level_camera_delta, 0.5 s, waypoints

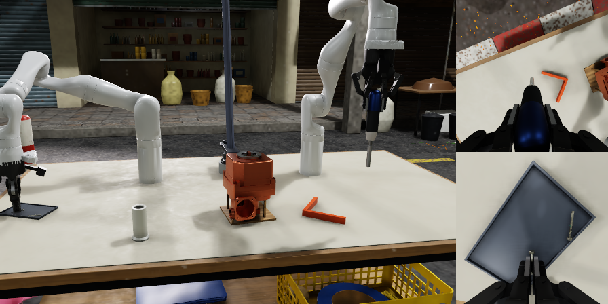R -662 480 1171, 0 100 0, 42 0 -91, 2. L 396 144 1080, -1 100 0, -98 -1 20, 32. Camera 513, 0 25 97, 100 0 0

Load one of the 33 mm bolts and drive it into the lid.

R676433504510510457498 L324478563487537535490
